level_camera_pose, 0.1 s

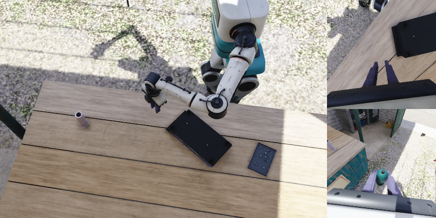R -269 1323 1401, -69 70 -17, -25 0 97, 31. L -99 1544 792, -1 100 0, 65 0 -76, 25. Base. Camera 1661, -3 89 45, 100 4 0
R433831600431570483475500597031 L475886448499600500565500424025 B500500500

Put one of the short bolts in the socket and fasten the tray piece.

R432830597431570481474500596021 L478886445499600500567500426025 B500500562
